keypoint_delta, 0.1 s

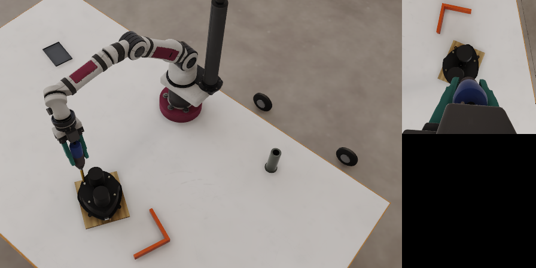R -293 1404 840, 18 95 -25, -80 0 -59, 36. Camera 1655, 5 83 56, 100 -6 0

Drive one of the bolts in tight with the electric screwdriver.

R499505500471500479529500522
